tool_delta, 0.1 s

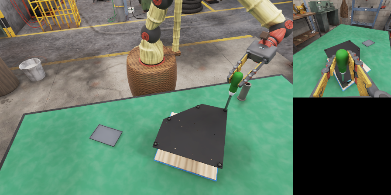R 333 461 551, -69 47 -54, -62 -1 78, 35. Base. Camera 776, -4 70 71, 100 6 0

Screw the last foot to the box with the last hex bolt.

R499501500500500500491 B500500500
